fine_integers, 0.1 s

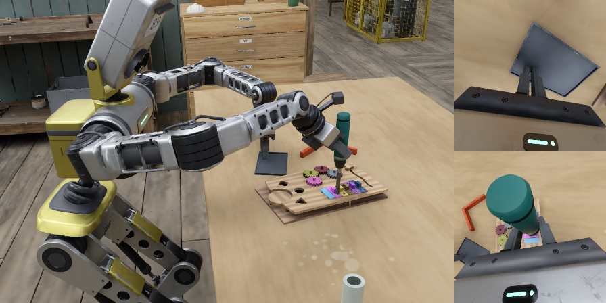R 624 -46 165, 61 36 -71, 50 -87 -1, 33. L 427 232 15, 0 0 -100, 21 -98 0, 6. Base. Camera 447 -1137 691, -9 90 -43, 100 8 -4
62370,-4553,16540,-26350,-7004,-10915,3293,42711,23232,1514,31210,3234,-6,603,0,0,0

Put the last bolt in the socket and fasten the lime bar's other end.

62296,-4482,16438,-26354,-7024,-10958,138,42707,23238,1486,31209,3240,-1,0,1,2,2
